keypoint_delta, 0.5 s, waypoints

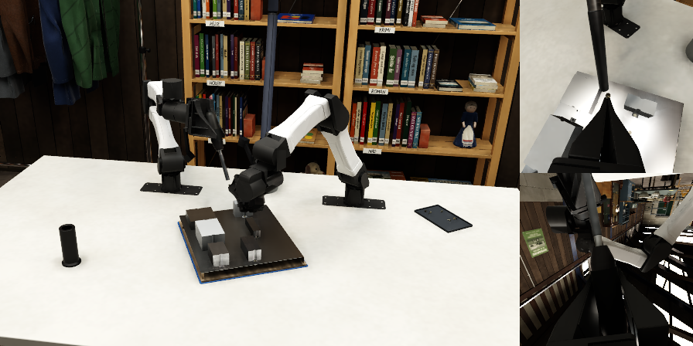R -110 526 1475, 82 -4 -58, 57 20 80, 32. L -68 657 1412, -55 66 51, 82 29 50, 1. Camera 791, 1 40 92, 100 -2 0

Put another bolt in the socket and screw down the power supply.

R500500500505502508494498492 L500495501496500497503503502
